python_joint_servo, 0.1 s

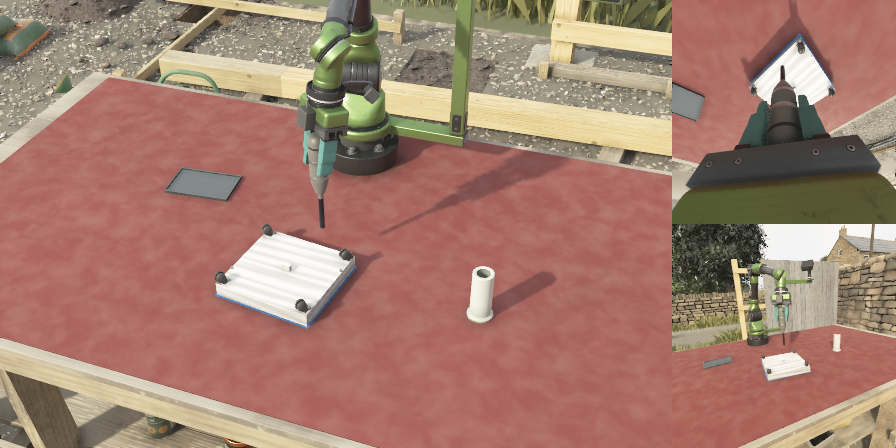R joints -14 8 -2 101 -29 78 30, 390 58 230, 12 -9 -99, 61 79 0, 39. Camera 1655 613 1116, -74 -31 -60, -37 93 -2
arm.servo_j([-0.252, 0.139, -0.043, 1.758, -0.508, 1.361, 0.527])
arm.gripper.move(0.039)

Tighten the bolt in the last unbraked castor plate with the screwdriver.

arm.servo_j([-0.321, 0.193, 0.000, 1.696, -0.530, 1.384, 0.632])
arm.gripper.move(0.029)
